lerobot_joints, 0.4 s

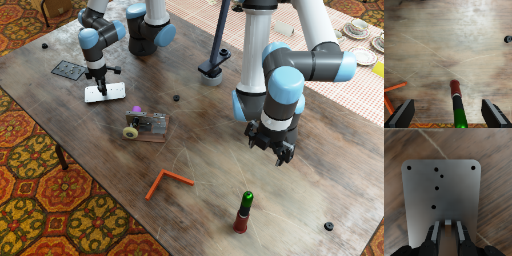R joints 0 1 141 143 90 36, 411 -284 799, 0 0 -100, 59 80 0, 20. L joints -41 -26 116 91 90 -41, 381 520 1061, 0 0 -100, 0 100 0, 85. Camera 925 739 1859, -46 -43 -78, -68 73 0
{"right_j1.pos": -0.1, "right_j2.pos": 1.3, "right_j3.pos": 140.9, "right_j4.pos": 142.6, "right_j5.pos": 89.9, "right_j6.pos": 36.3, "right_grip.pos": 24, "left_j1.pos": -41.0, "left_j2.pos": -25.6, "left_j3.pos": 116.4, "left_j4.pos": 90.8, "left_j5.pos": 90.0, "left_j6.pos": -40.9, "left_grip.pos": 100}

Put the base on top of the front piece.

{"right_j1.pos": -0.1, "right_j2.pos": 0.4, "right_j3.pos": 140.5, "right_j4.pos": 141.4, "right_j5.pos": 89.9, "right_j6.pos": 36.4, "right_grip.pos": 0, "left_j1.pos": -40.8, "left_j2.pos": -25.6, "left_j3.pos": 116.4, "left_j4.pos": 90.9, "left_j5.pos": 90.2, "left_j6.pos": -40.8, "left_grip.pos": 100}
